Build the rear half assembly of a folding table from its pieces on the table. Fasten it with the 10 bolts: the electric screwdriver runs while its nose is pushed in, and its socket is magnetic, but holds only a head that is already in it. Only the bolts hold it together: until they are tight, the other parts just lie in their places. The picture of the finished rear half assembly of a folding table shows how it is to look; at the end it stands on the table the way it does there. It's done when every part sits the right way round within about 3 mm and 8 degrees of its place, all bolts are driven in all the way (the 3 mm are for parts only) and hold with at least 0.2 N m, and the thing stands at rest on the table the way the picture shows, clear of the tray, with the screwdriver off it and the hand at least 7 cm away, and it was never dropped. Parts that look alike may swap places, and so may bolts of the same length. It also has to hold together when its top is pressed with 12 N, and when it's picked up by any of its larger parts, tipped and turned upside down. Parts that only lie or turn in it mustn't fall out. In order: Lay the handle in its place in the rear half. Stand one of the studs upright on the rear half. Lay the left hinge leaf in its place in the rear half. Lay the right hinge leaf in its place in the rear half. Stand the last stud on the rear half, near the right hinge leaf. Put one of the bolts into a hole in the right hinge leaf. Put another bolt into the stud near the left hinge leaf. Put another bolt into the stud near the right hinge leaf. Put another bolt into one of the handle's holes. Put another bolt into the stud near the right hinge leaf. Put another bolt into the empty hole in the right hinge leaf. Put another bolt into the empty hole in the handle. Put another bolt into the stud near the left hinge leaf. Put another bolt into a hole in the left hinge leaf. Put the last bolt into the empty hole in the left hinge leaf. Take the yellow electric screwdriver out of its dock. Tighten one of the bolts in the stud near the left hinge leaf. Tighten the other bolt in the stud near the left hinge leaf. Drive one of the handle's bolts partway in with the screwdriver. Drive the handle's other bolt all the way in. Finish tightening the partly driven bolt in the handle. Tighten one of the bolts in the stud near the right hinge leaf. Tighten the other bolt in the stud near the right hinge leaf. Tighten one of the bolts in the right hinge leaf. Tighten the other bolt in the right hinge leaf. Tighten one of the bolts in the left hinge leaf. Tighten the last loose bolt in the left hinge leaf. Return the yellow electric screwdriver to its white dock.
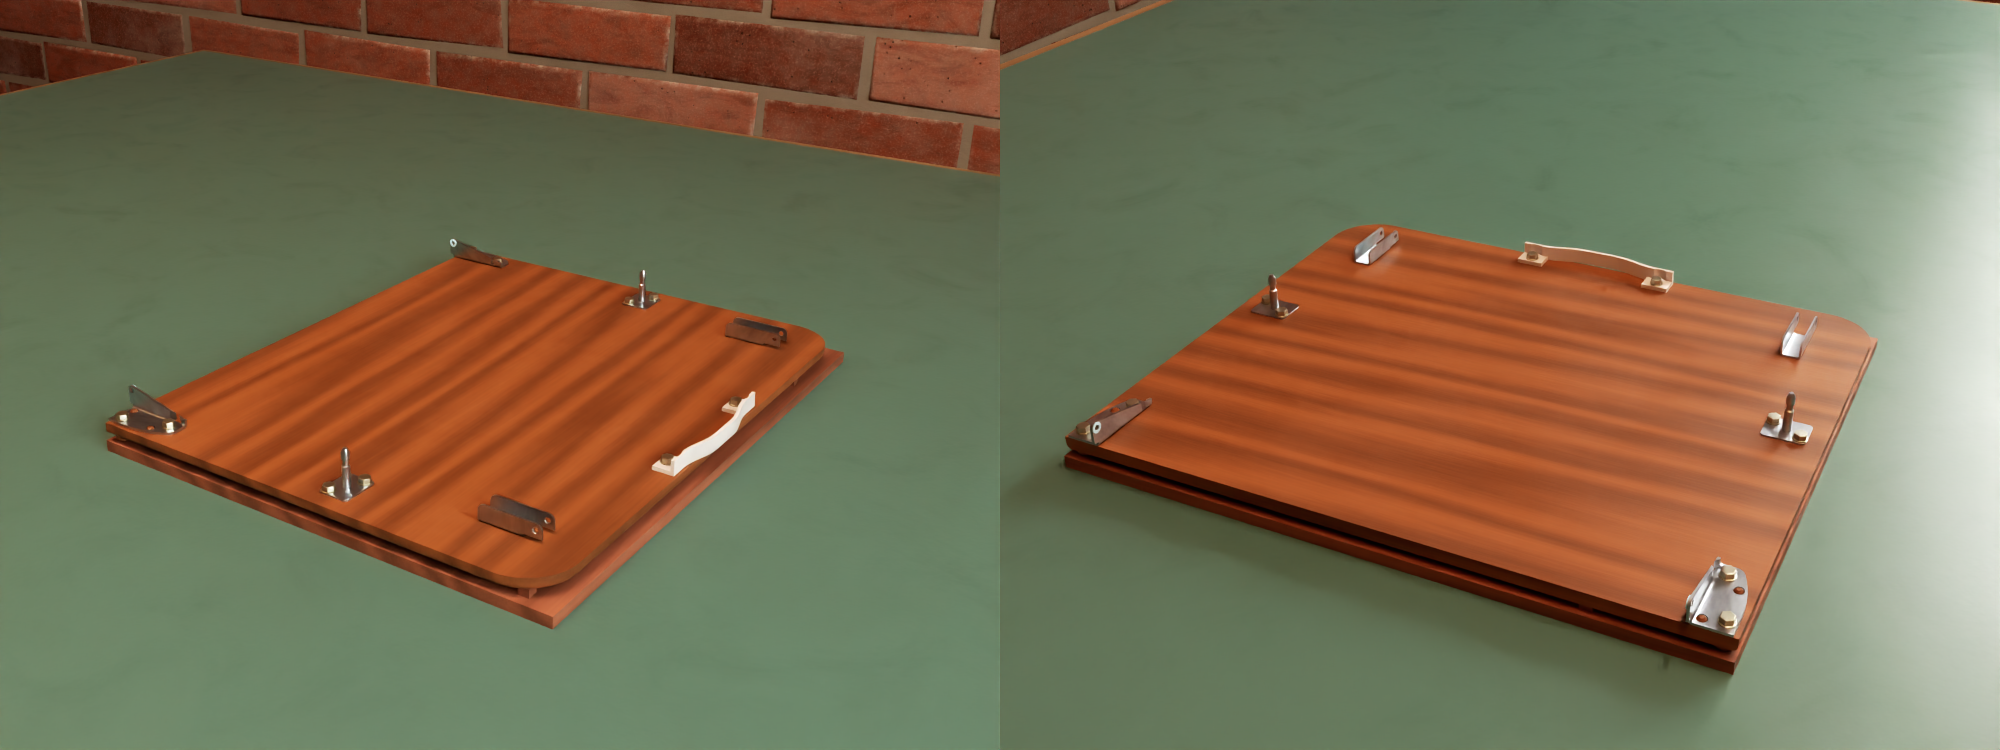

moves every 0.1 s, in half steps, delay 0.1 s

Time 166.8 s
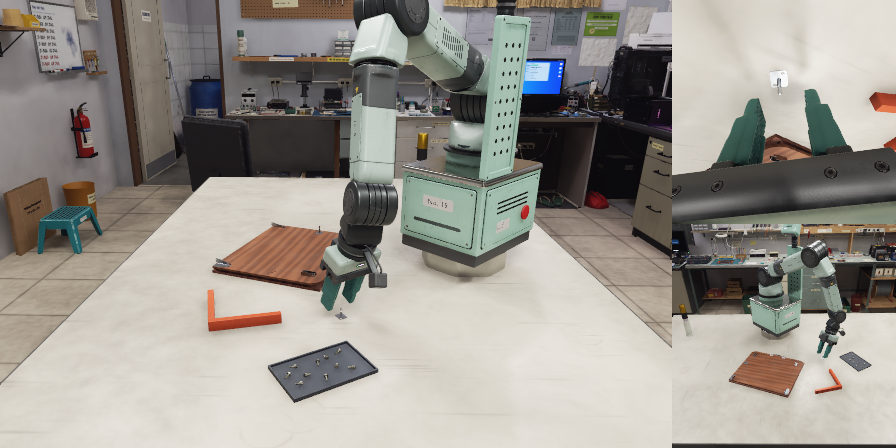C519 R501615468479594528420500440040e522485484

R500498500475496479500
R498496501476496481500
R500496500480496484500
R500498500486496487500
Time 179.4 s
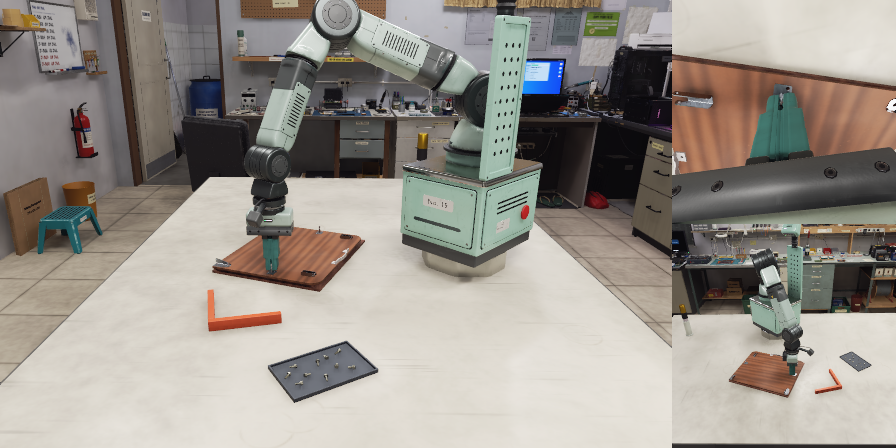C519 R466616510501600500400501503003e498489538

R500502500
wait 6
Re520480406
hold
R499502498502500504514
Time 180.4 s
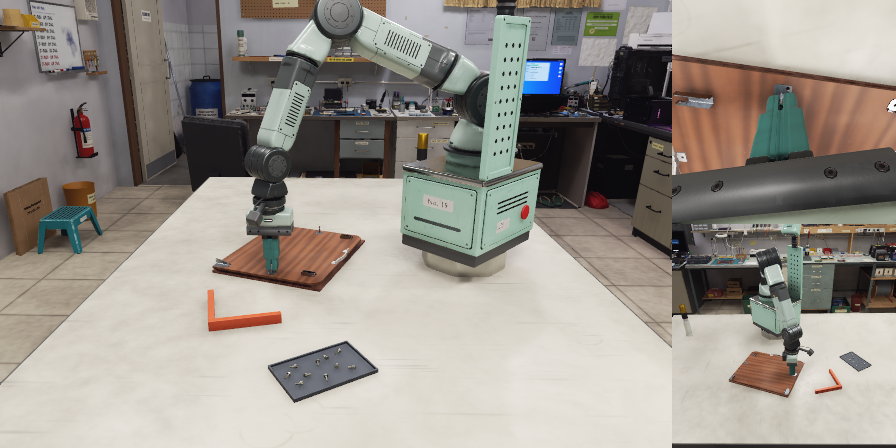C519 R466616510501600499400501503003e499487534

R499502498501500502509
hold
hold
R500496500500500500528
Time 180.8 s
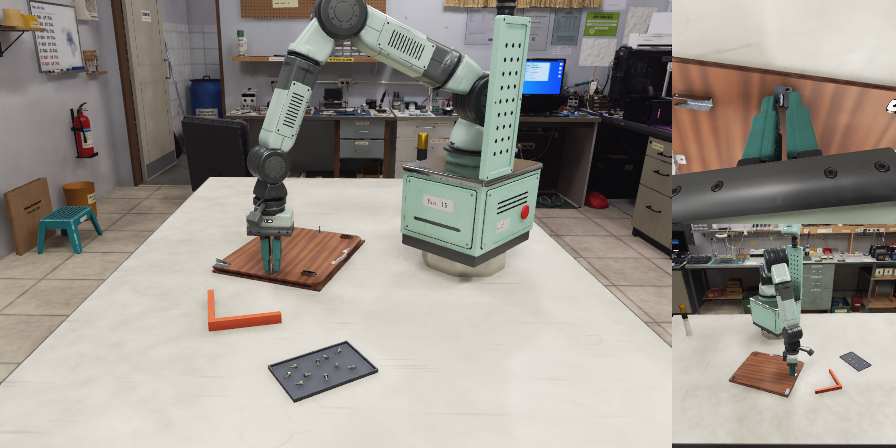C519 R466616509500600499400500503012e501486526

R501484502
R500474504
R499472507
R501474511
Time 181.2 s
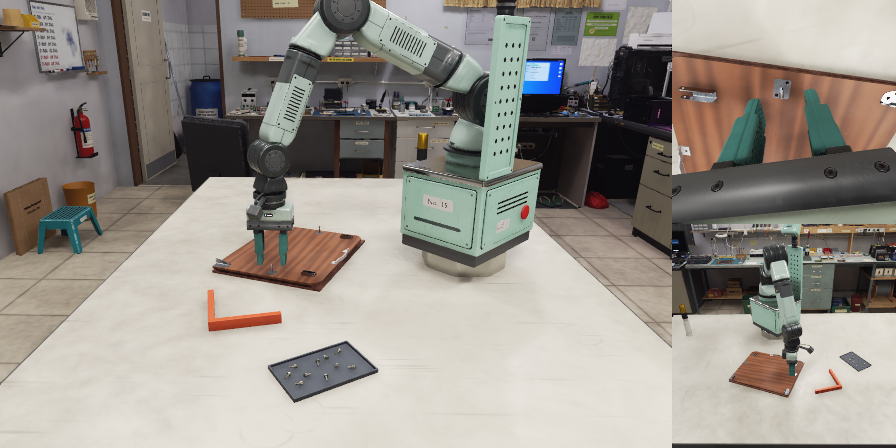C519 R466613510500600499400500503040e502483527

R501480511
R499488507
R499494503
hold
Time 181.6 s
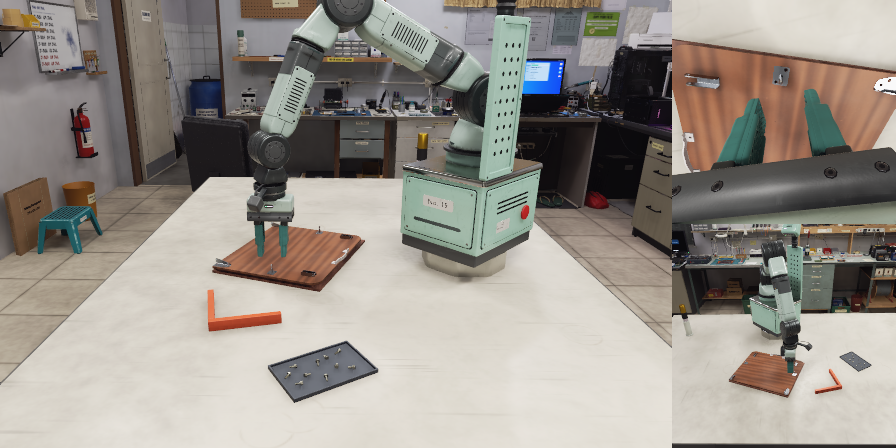C519 R466609512500600499400500504040e504480529

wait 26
R500500500500500500540
R505496488500496500540
R511490469500490500540
R520482444500482500540
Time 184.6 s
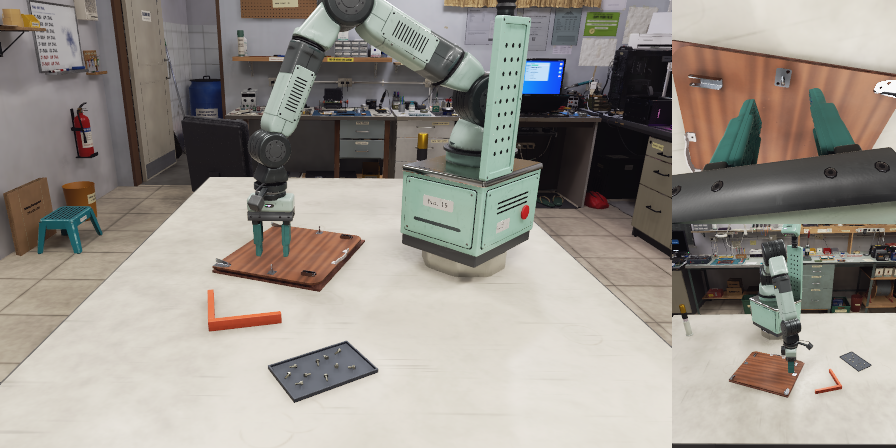C519 R466608510500600499400500501056e504480529

R527476424500478500531
R533472412500474500500e522482456
R535472404502472499500
R536476406502472499500
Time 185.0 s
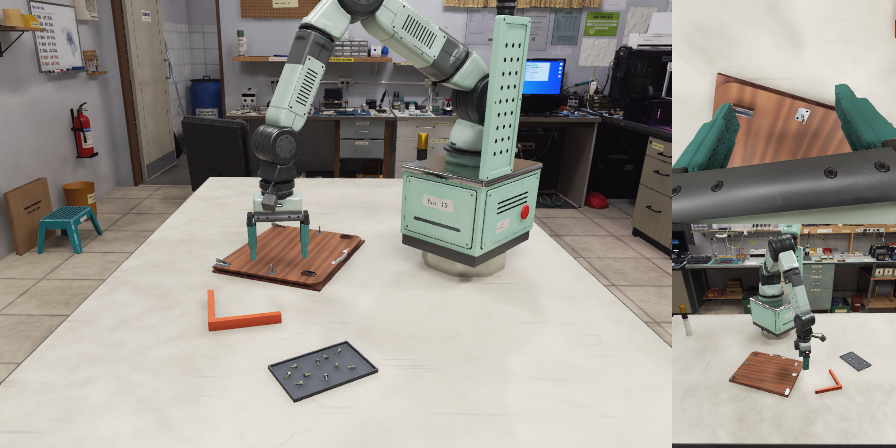C519 R472603493500600500401500484094e508476520

R537476403500472500500
R533478410500472500500
R534478407500472500500e518500461
R535480404500472500500
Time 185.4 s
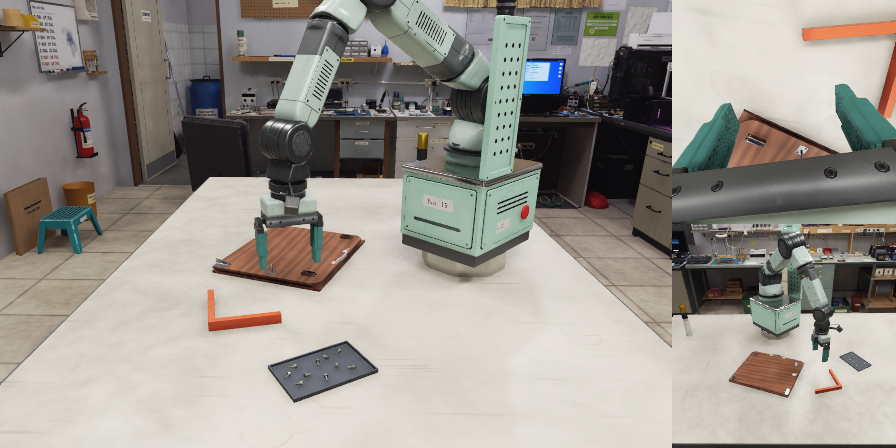C519 R479598475500600500406500466094e513474509

R534482402498470501500
R534484402500470500500
R535484404500472500500
R538484401500472500500
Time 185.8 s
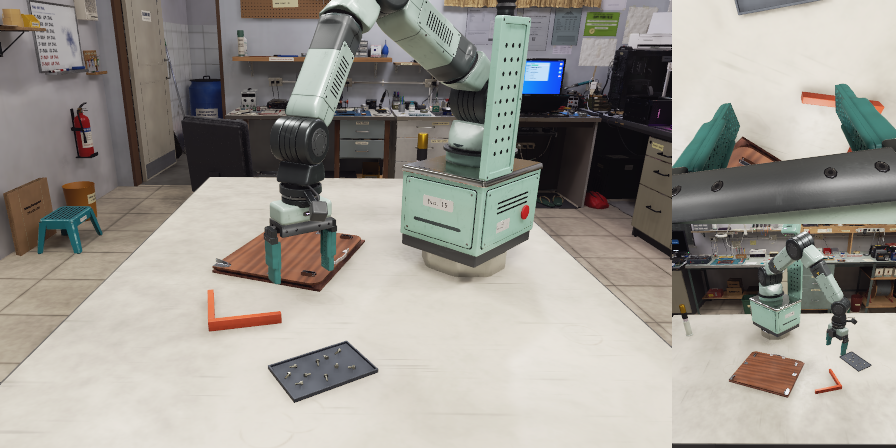C519 R487594451500600500417500444094e517476500

R534488407500472500500
R534490407500472500500
R529492414500474500500
R527494427497478499500
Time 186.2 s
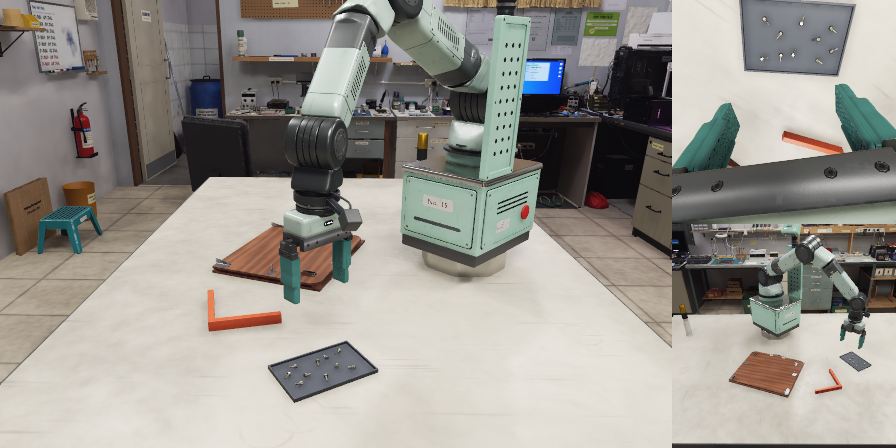C519 R494591431500600501431500428094e521480489

R521498441498482501500
R515498456500486500500
R512500471500492500500
R504498486498496501500e496508497
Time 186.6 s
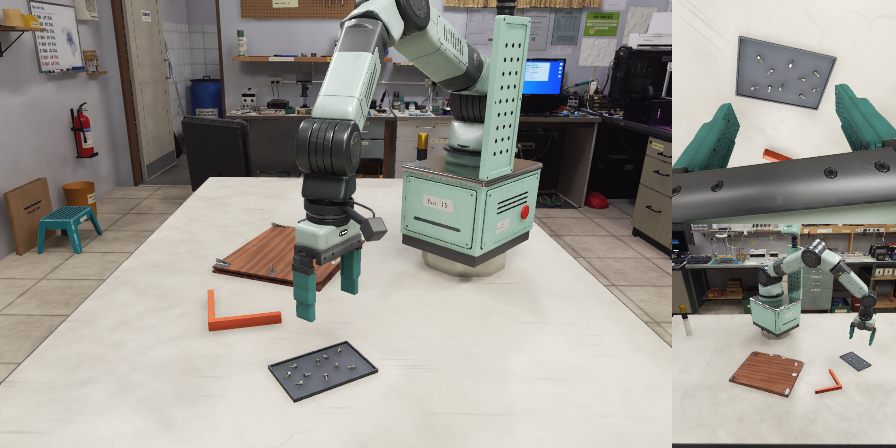C519 R498591420500600500440500420094e524486482

R503500494
R499500498500500500500
hold
hold
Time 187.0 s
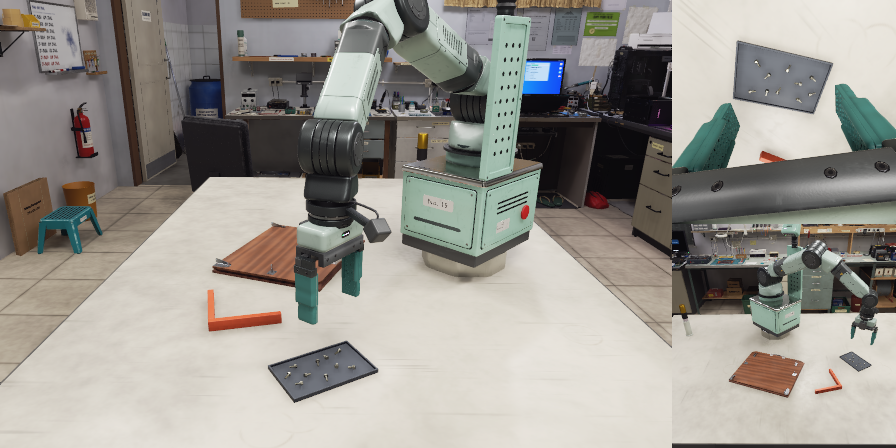C519 R499590418500600500441500419094e523487482

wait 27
R501504502501498502460
R505512504503494505460
R511522508506488508460
R515532510509482513460
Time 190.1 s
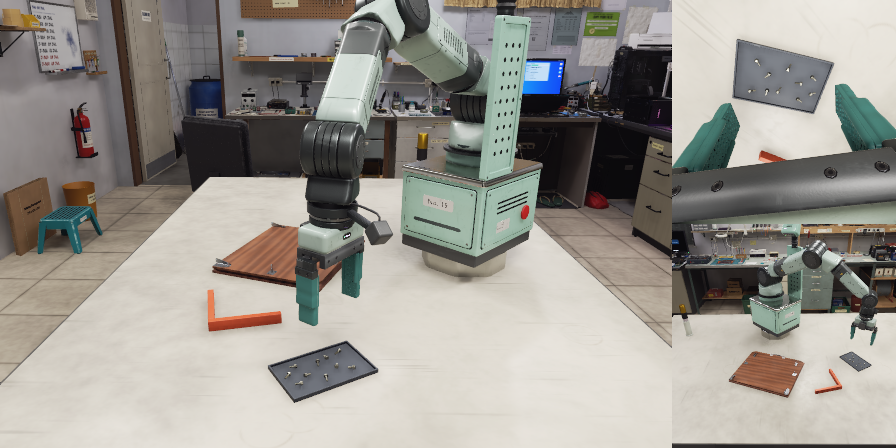C519 R499592419498600501443500418088e524487481

R516540514510478519460
R519542515511478521460
R518540513510478519467
R516538512509480520500
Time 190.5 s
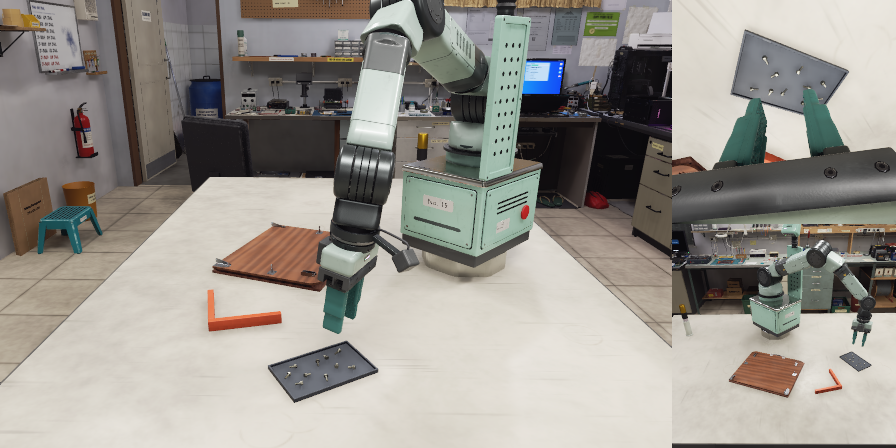C519 R503600421485599507456500410031e530487475

R515534510508482519500
R513528507505484513500
R508520507503488510500
R506514506502492508500e511504492
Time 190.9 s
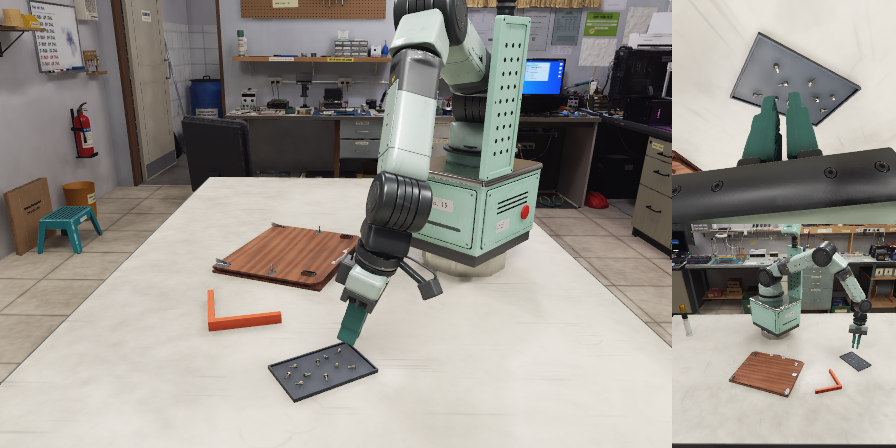C519 R506607423471595510469500405012e538489469

R504508503
R503504501501498502500
hold
hold
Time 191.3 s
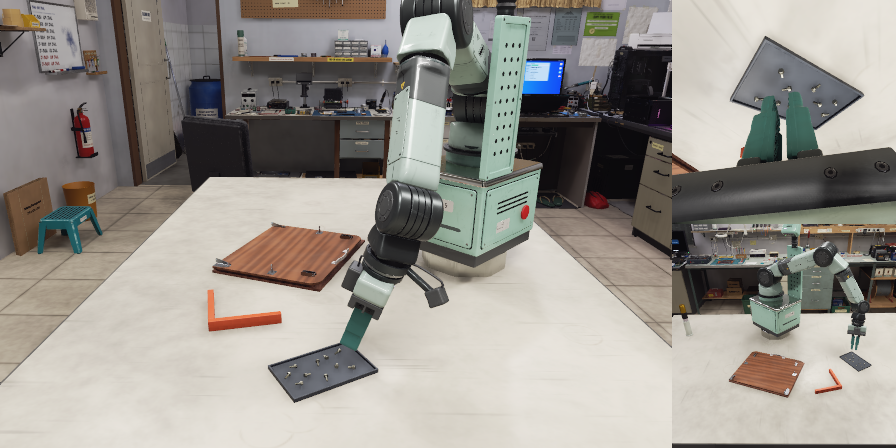C519 R507609424467594509472500404012e540490467

hold
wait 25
Re478504510
Re458510520
Re450514525
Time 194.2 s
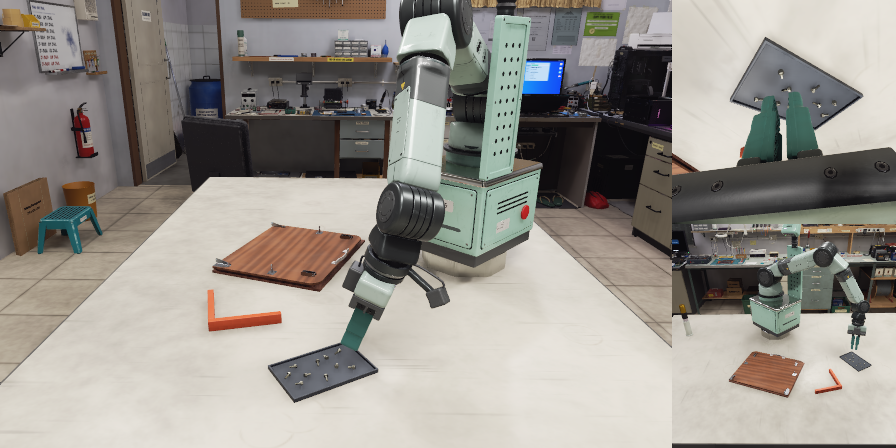C519 R507609424467594510473500404012e538490468

R500500500e449518527
Re447524528
Re448528530
Re450532529
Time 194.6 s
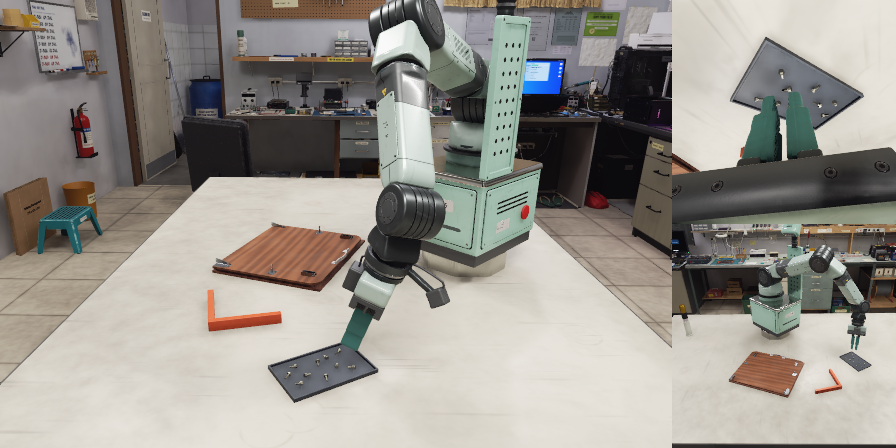C519 R507609424467594510473500404012e527494474

Re449538532
Re451544531
R500502500502500504500e472536515
R500506500504500512500
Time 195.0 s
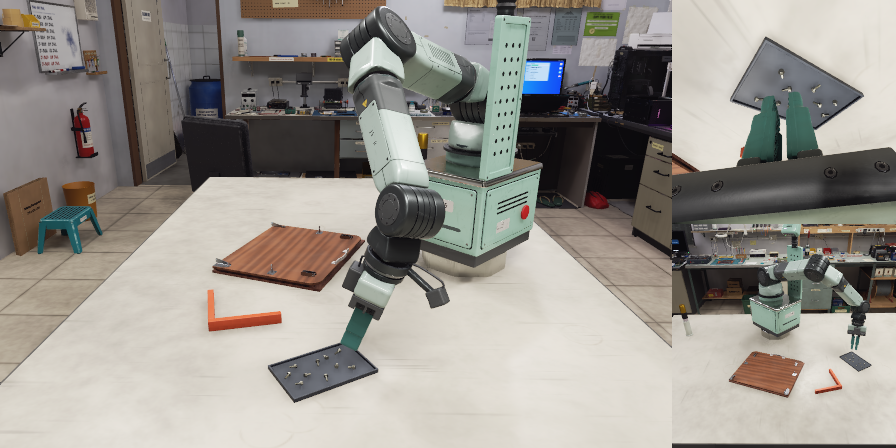C519 R507609424467594510472500404012e516502481

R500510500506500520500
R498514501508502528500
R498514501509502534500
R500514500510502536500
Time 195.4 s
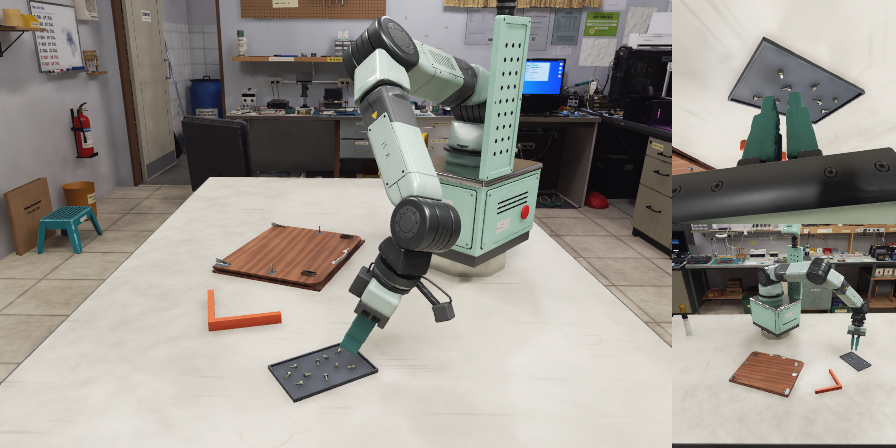C519 R506611424455588514472501404012e520505476

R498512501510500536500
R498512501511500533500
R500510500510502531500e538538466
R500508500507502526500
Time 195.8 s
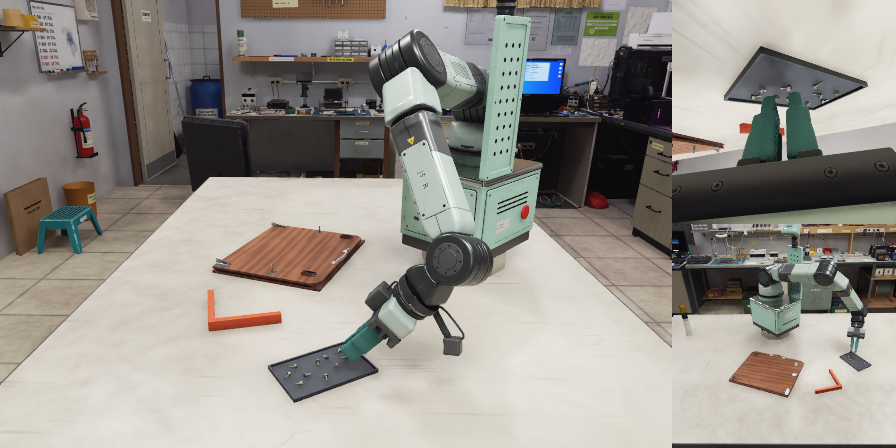C519 R506613424437575519471500404012e530511466

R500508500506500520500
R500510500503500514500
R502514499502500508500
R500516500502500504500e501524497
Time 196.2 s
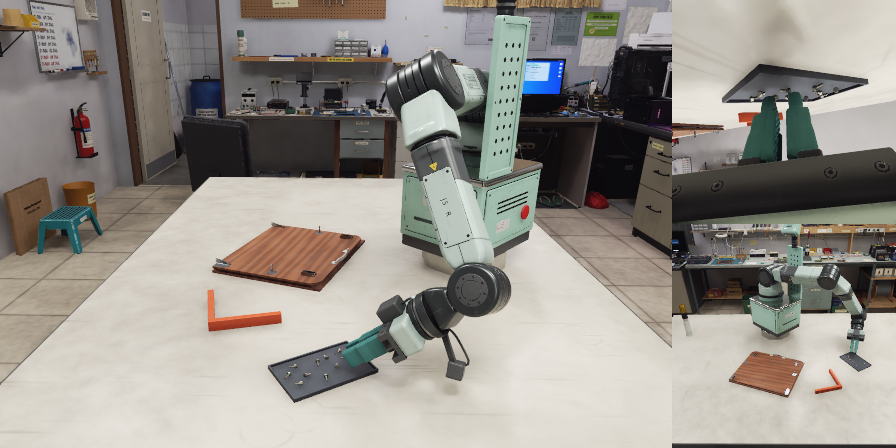C519 R506616424424561524470500405012e536517461

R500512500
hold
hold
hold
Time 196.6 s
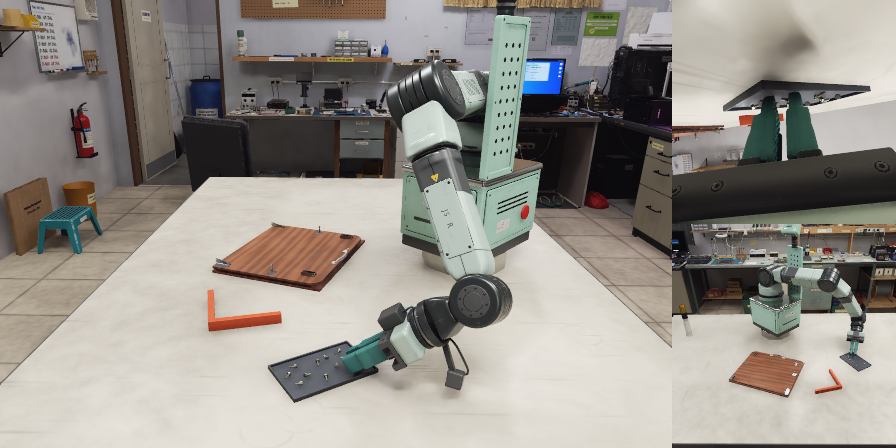C519 R506618424423560524470500405012e536521461

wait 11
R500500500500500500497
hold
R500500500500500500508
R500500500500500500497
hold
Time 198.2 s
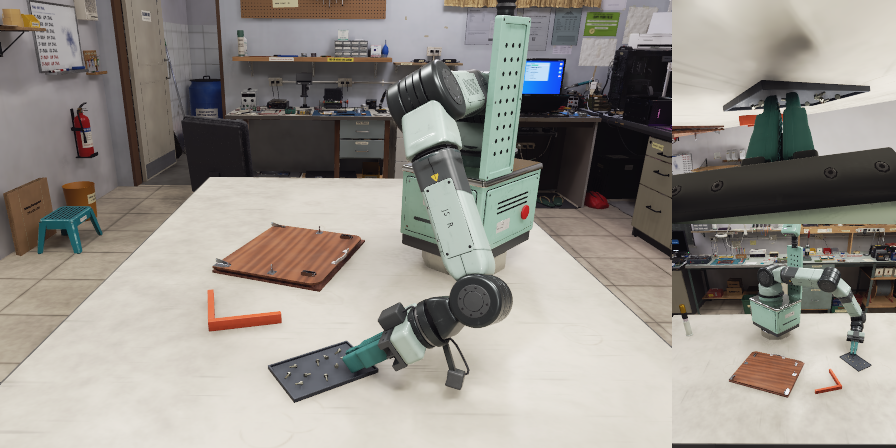C519 R506618424423560524470500405008e536521461

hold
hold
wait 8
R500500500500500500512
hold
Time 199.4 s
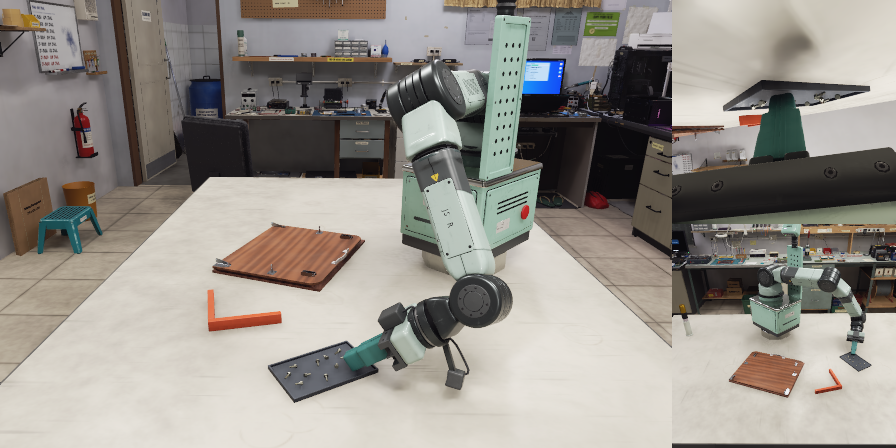C519 R506618424423560524470500405000e536521461

hold
hold
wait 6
R500488500498500496500
R500478500498500492500
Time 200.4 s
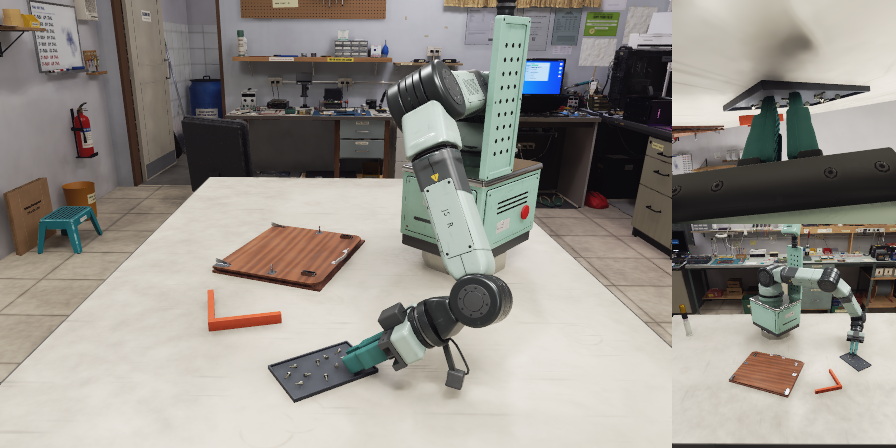C519 R506618424424560524470500405012e536521461

R500480500496500484500
R500488500491500475500
R500488500490500469500
R500488500492500468500
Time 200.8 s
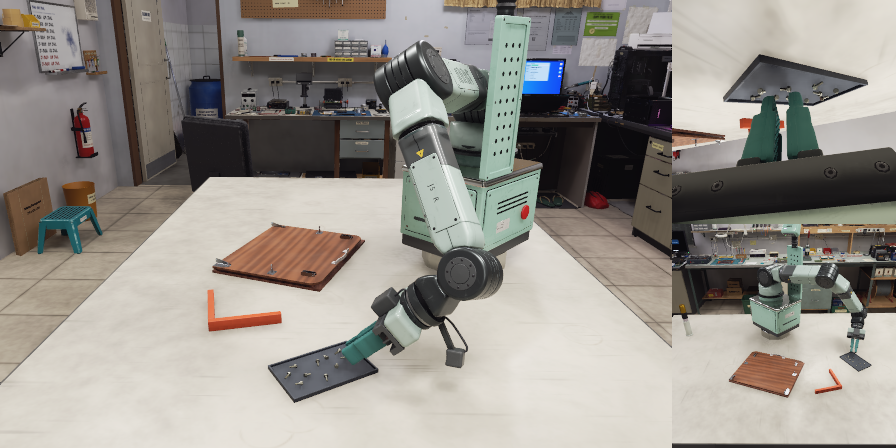C519 R506614424433571521470500405012e531514465

R500490500490500469500e451476544
R499488498489500467500
R502488499491500471500
R502488499491500475500
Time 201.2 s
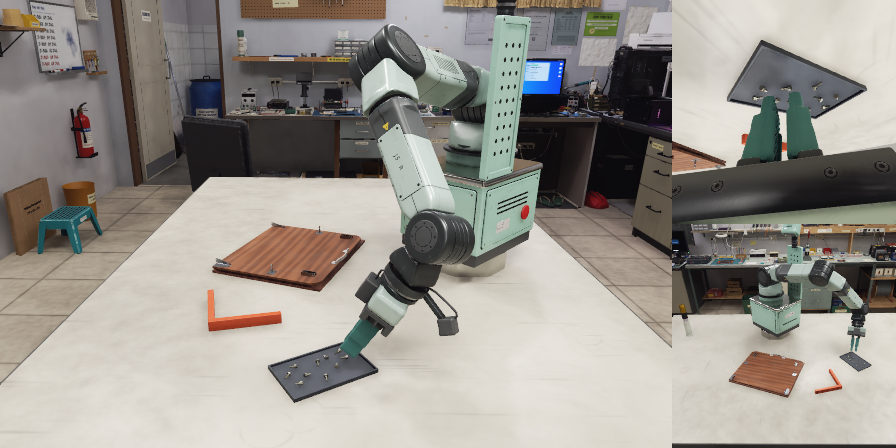C519 R506611424452586515470500404012e521508474

R502492499493500479500
R500492500495500482500
R500494500498500488500
R500496500498500492500
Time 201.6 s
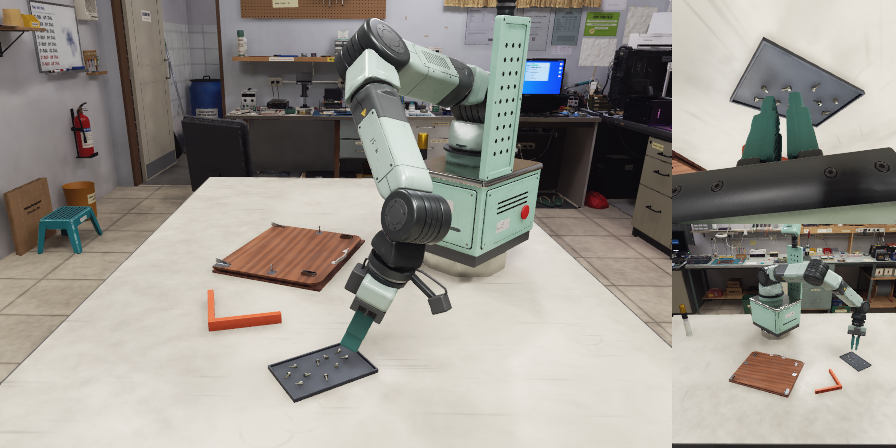C519 R507609424465593511470500405012e515505481

hold
R500500500499500498500
hold
hold
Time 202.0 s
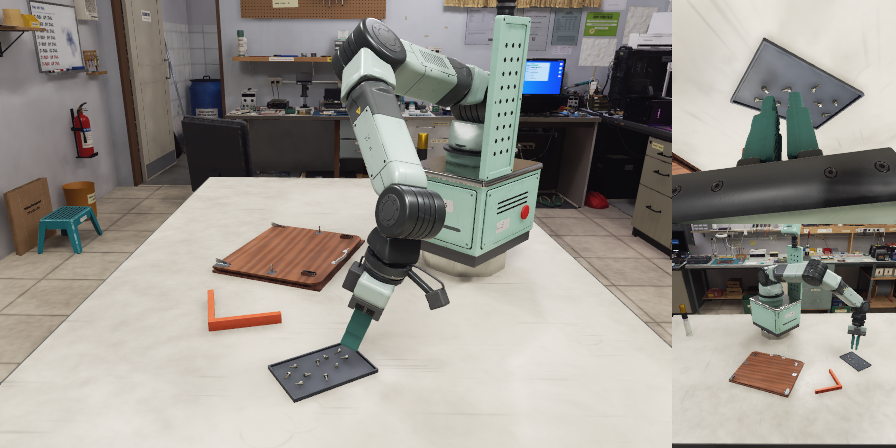C519 R507609424467594510471500404012e514505482

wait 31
R498500501
R480498501500496500500
R460496501500488500500
R436496500500482500500
R422498499500478500500
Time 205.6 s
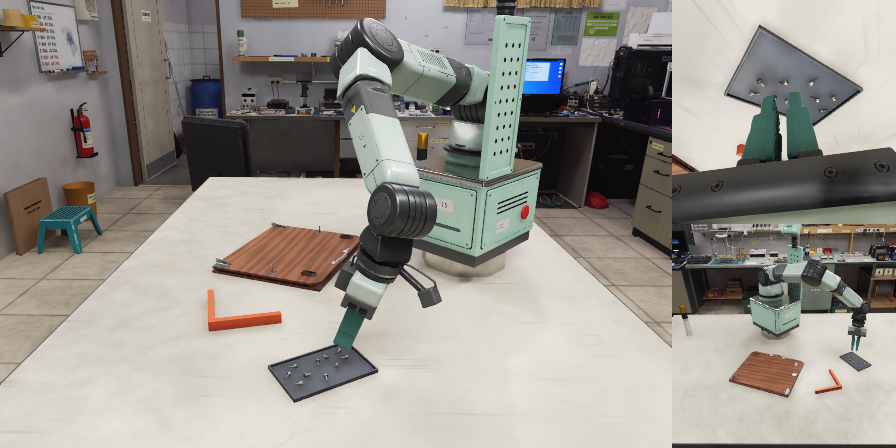C519 R504609424467594510473500404012e513505484

R423500500500478500500
R438502499498482501500e478516523
R457504500498486501500
R473504501500492500500
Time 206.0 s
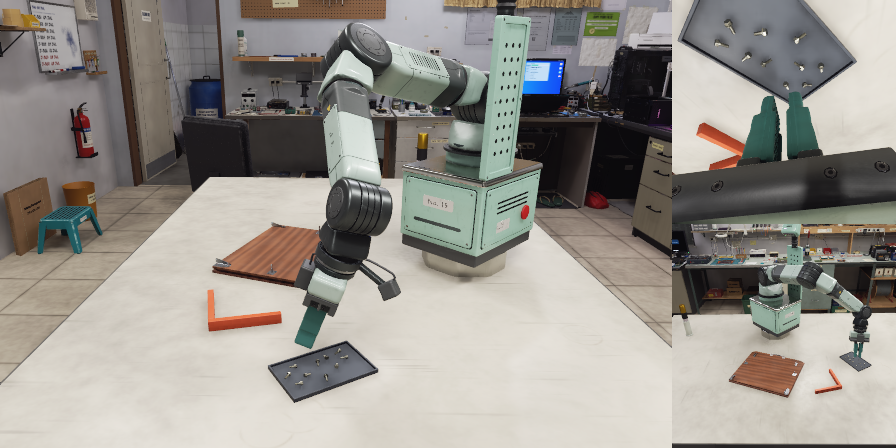C519 R487609424466594504489500401012e508507489

R487500498500496500500
R495500498
hold
R500500500
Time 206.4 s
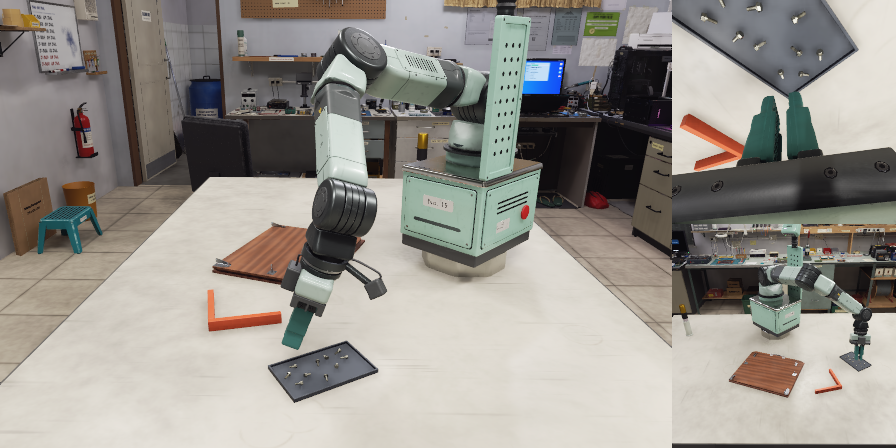C519 R483609424466594503493500400012e507508490

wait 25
R500500500501500502500
R500504500500500509500
R500508500501498515500
R501510502502498524500
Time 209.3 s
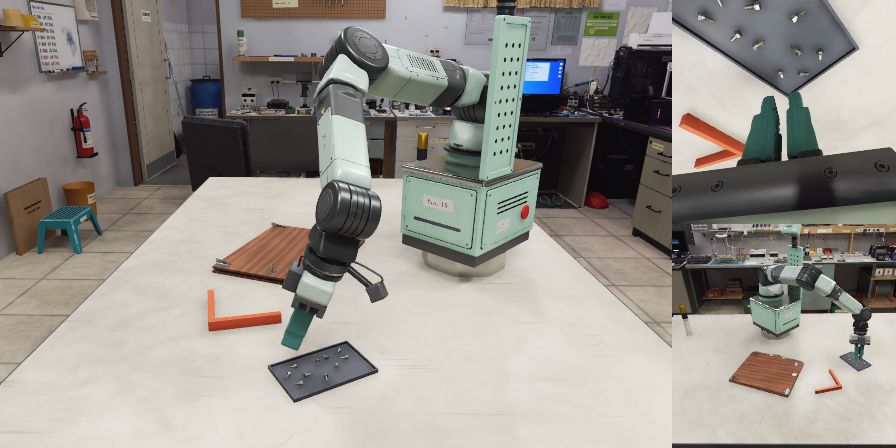C519 R483609424463593503493500400012e508508490

R498512501501498531500
R500514500503498535500
R498514501502498538500
R500512500501498536500
